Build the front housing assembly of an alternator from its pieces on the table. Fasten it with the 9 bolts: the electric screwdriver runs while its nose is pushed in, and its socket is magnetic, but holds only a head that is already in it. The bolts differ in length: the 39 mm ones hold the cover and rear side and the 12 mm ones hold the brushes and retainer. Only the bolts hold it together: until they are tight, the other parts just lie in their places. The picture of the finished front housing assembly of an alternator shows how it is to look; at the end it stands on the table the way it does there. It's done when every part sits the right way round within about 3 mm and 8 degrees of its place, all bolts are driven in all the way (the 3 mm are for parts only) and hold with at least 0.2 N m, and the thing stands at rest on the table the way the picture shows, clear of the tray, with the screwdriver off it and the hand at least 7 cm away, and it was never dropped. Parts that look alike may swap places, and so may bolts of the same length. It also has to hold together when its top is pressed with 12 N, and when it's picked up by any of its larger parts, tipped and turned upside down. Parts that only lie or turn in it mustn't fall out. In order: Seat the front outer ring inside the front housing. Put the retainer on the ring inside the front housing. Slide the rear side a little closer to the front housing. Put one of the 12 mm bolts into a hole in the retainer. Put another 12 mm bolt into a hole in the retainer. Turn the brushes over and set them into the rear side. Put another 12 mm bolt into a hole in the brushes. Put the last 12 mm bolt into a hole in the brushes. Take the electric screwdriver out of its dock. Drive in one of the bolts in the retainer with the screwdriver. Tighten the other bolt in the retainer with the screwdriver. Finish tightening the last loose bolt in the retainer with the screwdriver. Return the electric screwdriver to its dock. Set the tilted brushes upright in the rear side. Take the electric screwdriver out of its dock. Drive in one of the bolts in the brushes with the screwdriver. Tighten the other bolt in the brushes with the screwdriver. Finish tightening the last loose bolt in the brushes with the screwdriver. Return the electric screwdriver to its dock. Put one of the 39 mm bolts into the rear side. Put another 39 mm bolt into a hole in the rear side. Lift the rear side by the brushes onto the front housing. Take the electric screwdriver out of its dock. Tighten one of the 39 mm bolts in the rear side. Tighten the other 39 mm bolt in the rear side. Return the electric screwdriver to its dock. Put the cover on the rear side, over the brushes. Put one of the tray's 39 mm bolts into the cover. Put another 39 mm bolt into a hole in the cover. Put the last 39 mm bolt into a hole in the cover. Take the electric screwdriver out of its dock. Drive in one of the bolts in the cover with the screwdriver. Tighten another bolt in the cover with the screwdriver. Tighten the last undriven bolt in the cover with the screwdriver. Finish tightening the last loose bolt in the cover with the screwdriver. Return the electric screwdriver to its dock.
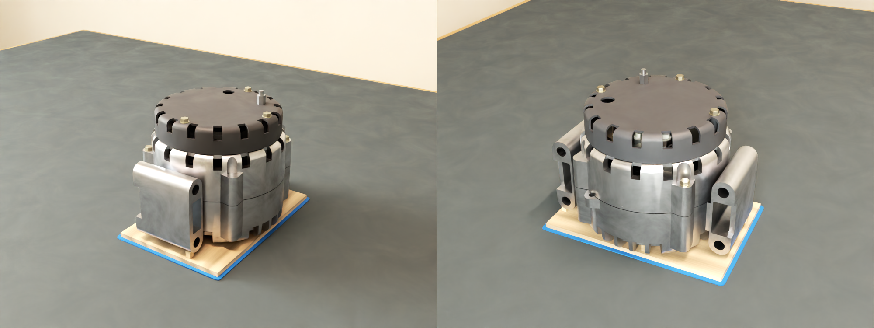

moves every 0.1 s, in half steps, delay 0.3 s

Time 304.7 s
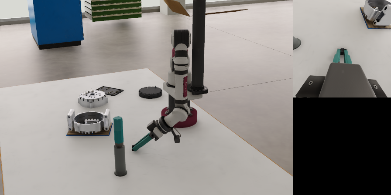C521 R482700616426567512516500599011

R500480500
R500490500
R500496500
hold
hold
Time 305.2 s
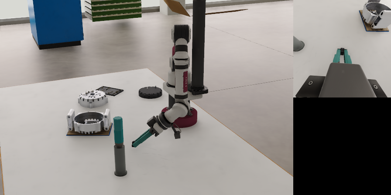C521 R482695616426567512516500599011

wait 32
R497500506499500496500
R492498521496500490500
R485496538492500483500
R481494550488504475500
R479492557486508472500
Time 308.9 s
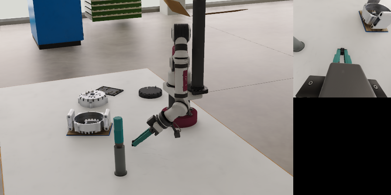C521 R481694617428568511516500599011

R483492559483510472500
R488494555483512472500
R488496549484514474500
R486498547484518474500
R485500546484520474500
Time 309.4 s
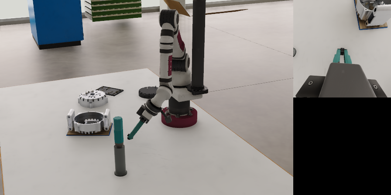C521 R477692631447585503522510597011

R485500546484518474500
R485500546486518475500
R482500543484520477500
R483502540481520476500
R484502542480518478500
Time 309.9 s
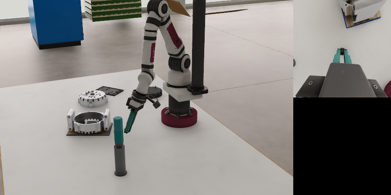C521 R473692643470595495540517590011

R484500539478518482500
R485498538475518485500
R485498538474518486500
R487498536472518487500
R487498536474518486500
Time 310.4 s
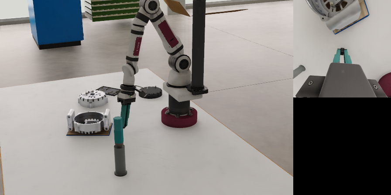C521 R468691655489596476561526575011

R488500538475516485500
R492500542473512482500
R497498544473508479500
R499498547473504479500
R503500548474498478500
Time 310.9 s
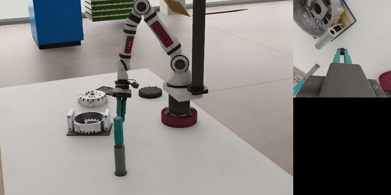C521 R465691665495589455574534558011

R505500553478492476500
R504500555483486475500
R501502558488478475500
R492506559498472477500
R476512560507472480500
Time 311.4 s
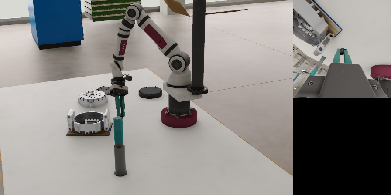C521 R466690680516573433580530551011

R463518561511474485500
R452520563516476488500
R448520561520480492500
R449520554520484495500
R455518546517488498500
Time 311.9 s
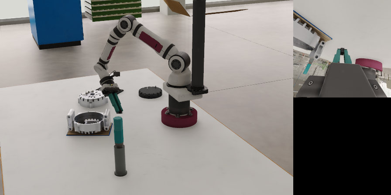C521 R461692696542569441571515568011

R467512535514494498500
R479508522510496499500
R490504509
hold
R499500499501500501500
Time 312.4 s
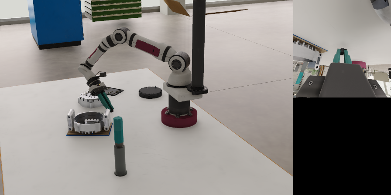C521 R450696709552574456564501577011

hold
hold
hold
hold
R499504499
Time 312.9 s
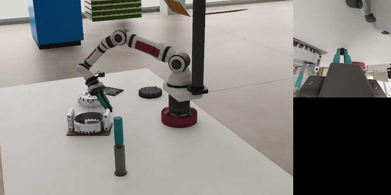C521 R449697709551575458563500577011

R497508500
R499512501
R499512501
R500510500
R500510500
hold
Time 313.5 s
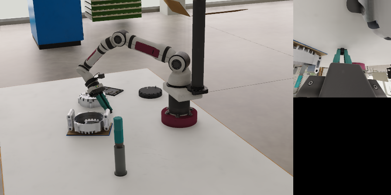C521 R449699709551575458563500577011

R500500500
hold
hold
hold
hold
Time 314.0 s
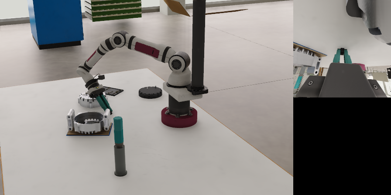C521 R449700709551575458563500577011

hold
hold
hold
R500500500500500500515
R500500500500500500510
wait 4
R499498501
R493490504
R488482508
R482478513
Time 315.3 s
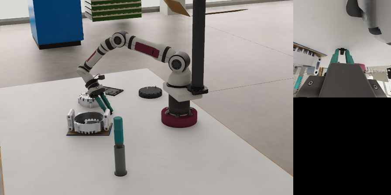C521 R449700710551575458563500577021

R482476516
R485478513
R488482511
hold
R499498501
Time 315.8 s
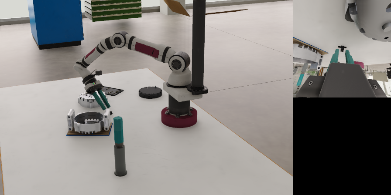C521 R445694713551575458563500577021

hold
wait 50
R501500499504500504500
R503498497507500510500
R506498495512498516500
R507498493517500522500
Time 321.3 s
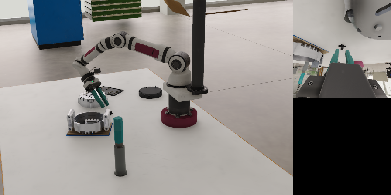C521 R444693713551575458563500577021

R507496493521500526500
R507496493523500528500
R509502492520500525500
R509510492516498521500
R510520493511498512500
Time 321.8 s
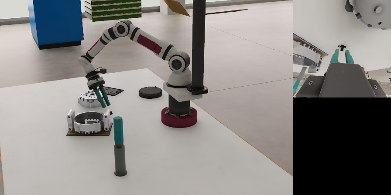C521 R446692712535589471563500578021

R509530495
R509532495
R506524495
R503514497
R501506499
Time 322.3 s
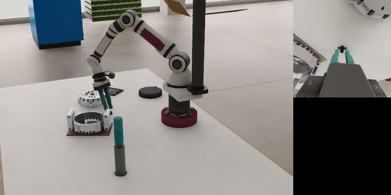C521 R449698710524595481563500578021

hold
R500498500500500500485
hold
R500500500
hold
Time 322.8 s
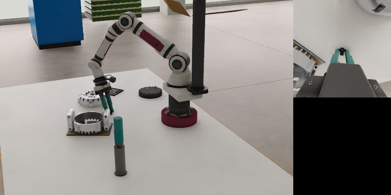C521 R449700709524595481563500578021

R500498500
R500488500
R500478500
R500476500
R499478501
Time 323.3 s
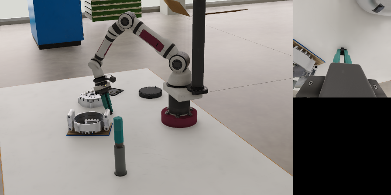C521 R449699709524595481563500578011

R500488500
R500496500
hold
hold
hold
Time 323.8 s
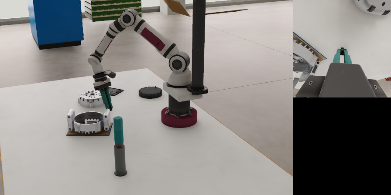C521 R449695709524595481563500578011

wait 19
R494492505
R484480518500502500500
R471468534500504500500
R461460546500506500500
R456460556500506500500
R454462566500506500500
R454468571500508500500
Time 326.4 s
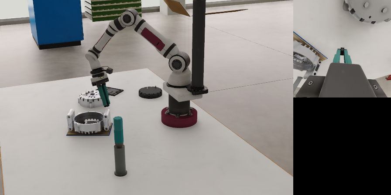C521 R443688716524595480565500576011

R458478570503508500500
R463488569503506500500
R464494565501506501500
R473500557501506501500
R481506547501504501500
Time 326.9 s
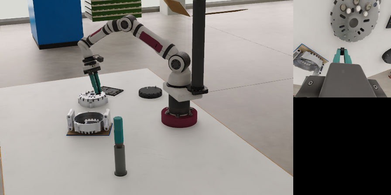C521 R431680736523595478570500571011

R487516533501504501500
R492526518
R497524508
R497512503500500500500
hold
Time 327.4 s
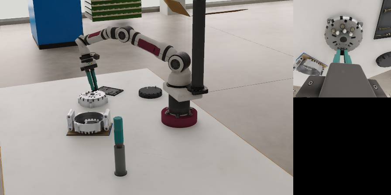C521 R428683745522595477573500569011

R500500500
hold
hold
hold
hold
hold
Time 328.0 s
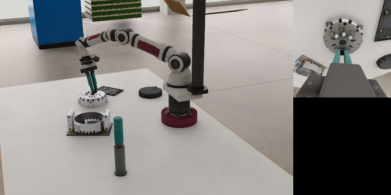C521 R427685746522595477573500569011

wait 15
R500504500
R500510500
R500512500
R500512500
R500510500
R500510500
hold
R500500500
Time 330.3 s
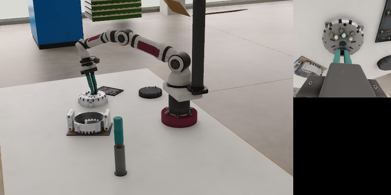C521 R427687746522595477573500569011

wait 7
R500500500500500500514
R500500500500500500510
hold
hold
R497492503
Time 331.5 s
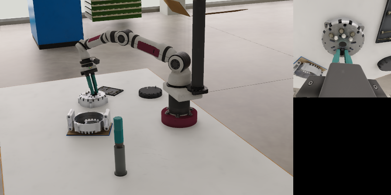C521 R427688746522595477573500569022

R494480505
R493472507
R494468508
R493470507
R494478505
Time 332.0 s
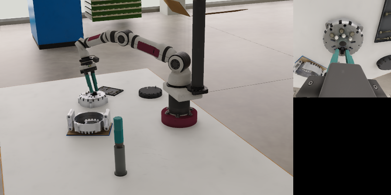C521 R426684747521595478573500569021

R497488503
hold
hold
R499500499
hold
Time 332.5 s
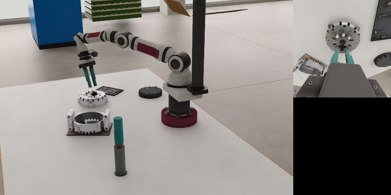C521 R425679748521595478573500569021

R500500500
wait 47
R500500500500500500505
R500498506499506501500
R497498514500512503500
R495498524503520506500
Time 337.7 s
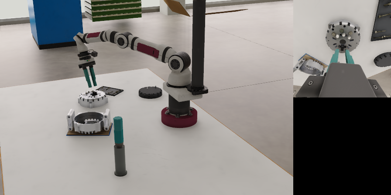C521 R425679748522595477573500569021

R494498532504526507500
R494496538504530510500
R494498541504534510500
R494500541505534509500
R492502542508534509500
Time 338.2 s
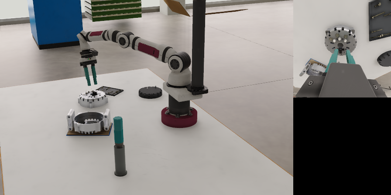C521 R424678756510596476586504550026

R492504542508534509500
R495506542507534507500
R495510542507534507500
R497512544508534509500
R498516545510534508500
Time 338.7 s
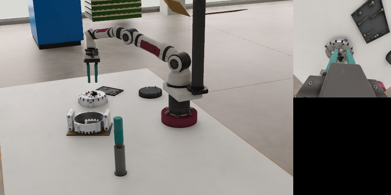C521 R422679767496598480598508520026

R501520545511534506500
R501522545511534506500
R501522545510534505500
R502524547510534505500
R505524547511532503500
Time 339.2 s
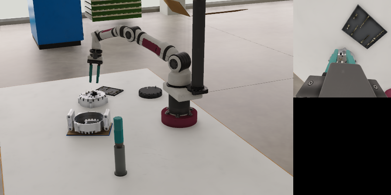C521 R422684778486599491599513492026

R505524544511530503500
R505524538510528502500
R504520531508522500500
R502516523507516502500
R501510513504510502500
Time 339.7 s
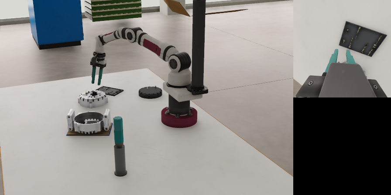C521 R424690790482598503592518464026

hold
hold
hold
hold
hold
hold
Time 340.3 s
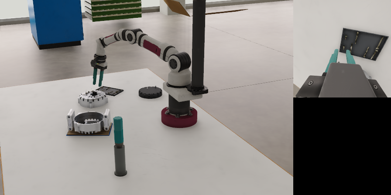C521 R424692794482598508588519458026

hold
hold
hold
hold
hold
hold
hold
hold
hold
hold
hold
R501500501
hold
R500500500
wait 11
R500500500500500500487
R503510506
R505524512500504500500
R508528512
R505526509
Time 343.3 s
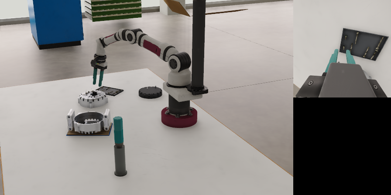C521 R424693794482598508588519458026

R501522504
R500520500
R500512500
R500506500
hold
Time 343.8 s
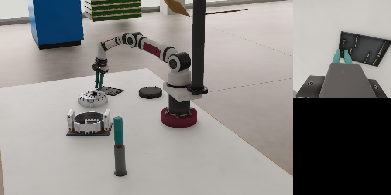C521 R425700796483598508588519456013

R500504500500502500487
hold
hold
hold
R500498500
R500486500
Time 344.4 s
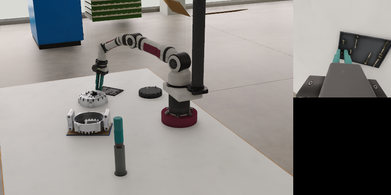C521 R425700796483598508587519455008

R499474501
R500472500
R501476499
hold
hold
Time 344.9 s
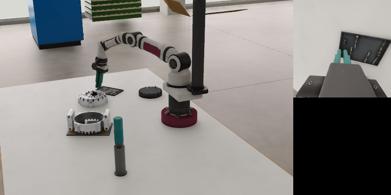C521 R425696796482598508587520455008

R500500500
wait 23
R503496500500506497500
R506492497500512497500
R509490495497520497500
R510488493496528496500
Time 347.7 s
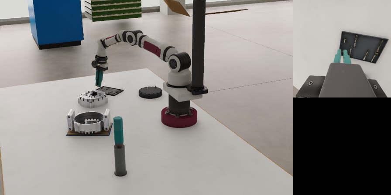C521 R426694796483598509587519454008

R512486492497532494500
R513488491497532494500
R515492489495534494500
R516492491495534494500
R516494491496534496500
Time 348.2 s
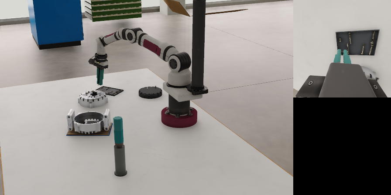C521 R429691794489599510573514433008

R513498491496534496500
R512504489496534496500
R512508489493534495500
R512508489494534497500
R515510489494534497500
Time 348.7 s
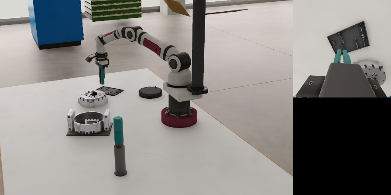C521 R432690791497600508548508412008

R515514489494534497500
R515518489493534498500
R512518489493530498500
R509518492496526498500
R506516495497520500500
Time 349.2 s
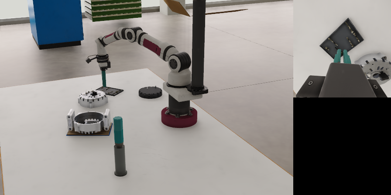C521 R436694789501600502517502401008

R504516496497514500500
R503510497497508500500
R501504499
hold
hold
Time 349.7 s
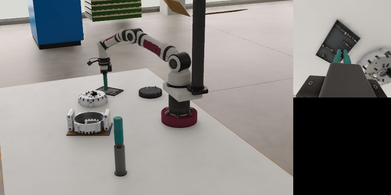C521 R438698787502600498500498400008

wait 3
R500504500
R500508500
R499508501
R499508501
R501510501
R501510501
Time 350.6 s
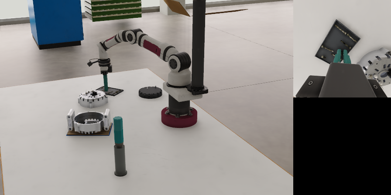C521 R438699787501600498500498400008

R500510500
R500500500
hold
hold
hold
hold
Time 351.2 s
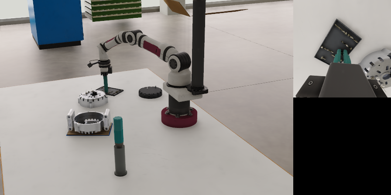C521 R438700787501600498500498400008

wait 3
R500500500500500500514
R501500499501500499506
hold
hold
R499496501500500500512
R499482501
R499466501
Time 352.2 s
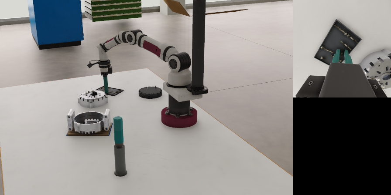C521 R438701787502600499500499400014

R499460499
R499466499
R500480500
hold
hold
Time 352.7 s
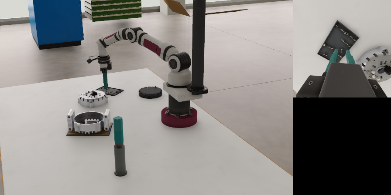C521 R438693787502600499500499400026

hold
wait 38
R500500500500500503500
R499500499499500511500
R497500500499498517500
R497500500499496525500
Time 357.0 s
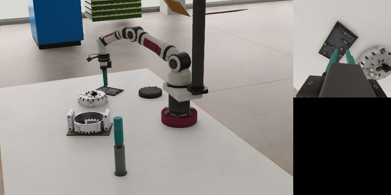C521 R438692787501600499500499400026

R497502500497496532500
R496502498497496535500
R496500498498496537500
R497498500498496537500
R500498500498496537500
